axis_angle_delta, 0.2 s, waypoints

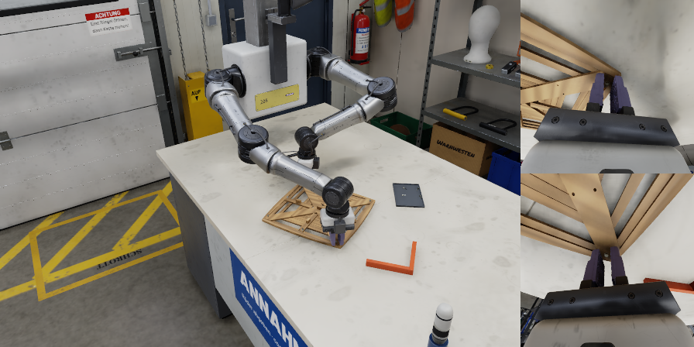R 702 -174 29, 0 1 -100, 44 90 1, 14. L 354 -44 27, 0 0 -100, -72 70 0, 14. Base. Camera 1524 -851 896, -77 40 -51, 49 87 -6

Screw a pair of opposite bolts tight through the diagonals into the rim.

right position: -0.1 -0.1 1.0; rotation: -0.34 0.42 0.84 0.3
left position: 0.0 0.0 0.0; rotation: 0.00 0.00 1.00 22.3
base: 0.0 0.0 0.0
